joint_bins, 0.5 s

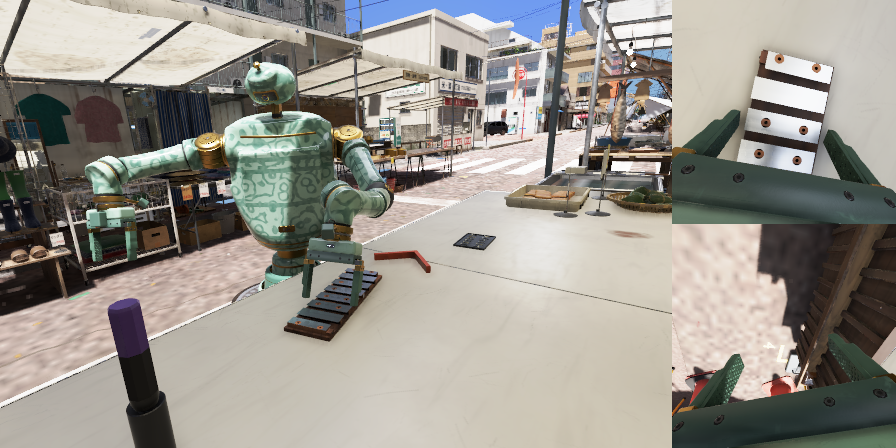R joints 69 74 -56 109 106 -101 83, 503 -409 104, 21 -1 -98, 34 94 7, 105. L joints 69 14 -43 65 72 -97 -149, 692 129 38, 34 -19 -92, -50 -87 0, 105. Torso joints 224. Base. Camera 1371 116 374, -97 5 -25, 7 100 -5

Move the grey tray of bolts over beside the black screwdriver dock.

128 128 128 128 128 128 128 244 125 154 139 176 160 78 214 242 128 128 128 128
